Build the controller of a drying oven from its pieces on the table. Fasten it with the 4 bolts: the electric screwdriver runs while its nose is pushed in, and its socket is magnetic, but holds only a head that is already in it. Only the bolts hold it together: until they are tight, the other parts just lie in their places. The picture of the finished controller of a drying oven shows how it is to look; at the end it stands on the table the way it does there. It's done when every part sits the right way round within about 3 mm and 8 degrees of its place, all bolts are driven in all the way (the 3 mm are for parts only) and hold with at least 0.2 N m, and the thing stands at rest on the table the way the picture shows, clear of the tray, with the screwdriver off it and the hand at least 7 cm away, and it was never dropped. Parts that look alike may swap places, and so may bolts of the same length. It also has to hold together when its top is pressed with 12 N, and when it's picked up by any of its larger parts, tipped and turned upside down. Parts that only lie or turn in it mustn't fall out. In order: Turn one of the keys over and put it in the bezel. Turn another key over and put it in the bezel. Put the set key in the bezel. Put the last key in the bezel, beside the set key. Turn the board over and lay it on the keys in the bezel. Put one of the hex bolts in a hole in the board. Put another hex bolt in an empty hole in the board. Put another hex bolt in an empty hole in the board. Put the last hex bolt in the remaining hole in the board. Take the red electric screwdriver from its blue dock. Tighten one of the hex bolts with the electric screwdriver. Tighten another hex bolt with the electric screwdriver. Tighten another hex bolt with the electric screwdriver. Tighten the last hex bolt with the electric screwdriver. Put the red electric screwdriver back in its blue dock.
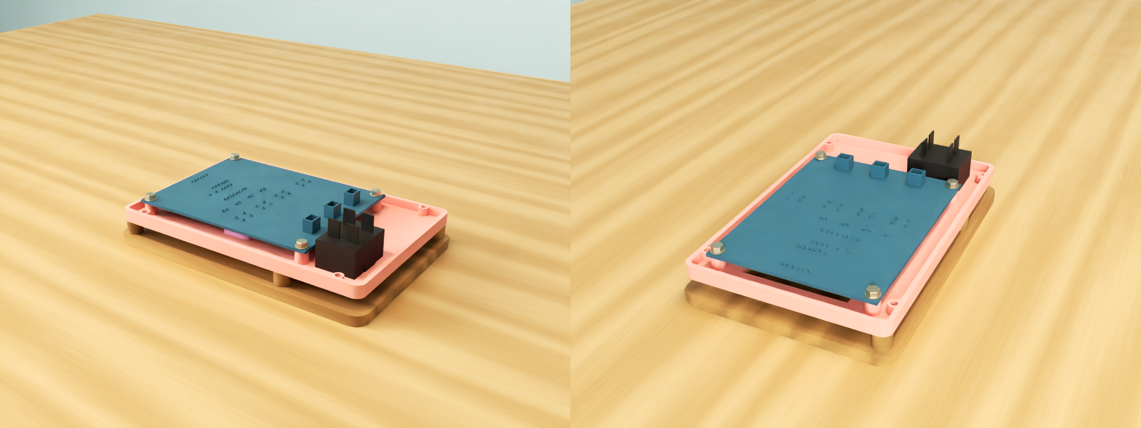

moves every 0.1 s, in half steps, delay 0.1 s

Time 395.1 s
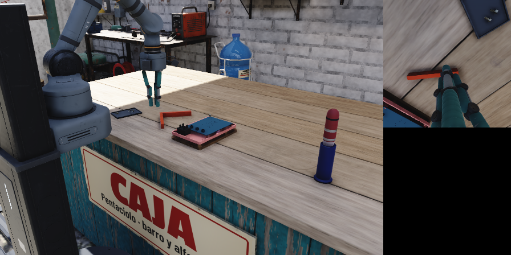C523 R458607560499600497427501568017e425496534

R402504530503478500500
R402502527501478499500
R404500525500478500500
R408500524501478501500
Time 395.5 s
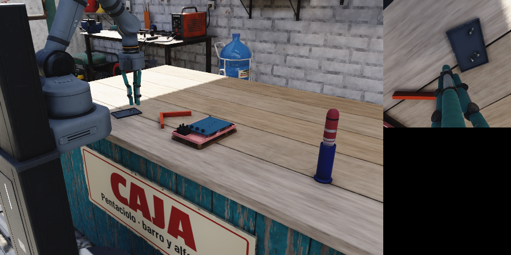C523 R440607566500600498418501557017e411494534

R414502524501480501500
R425508521501482501500
R443518517503486500500
R463522511501492501500
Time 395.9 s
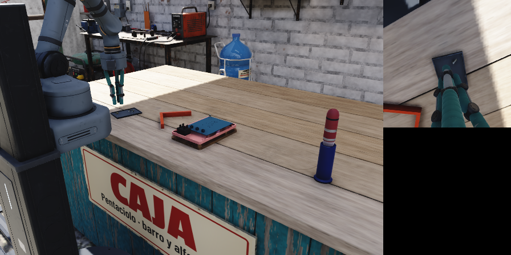C523 R419608572501600499409501542017e400493534

R483518506
R494510503
R499504499
hold
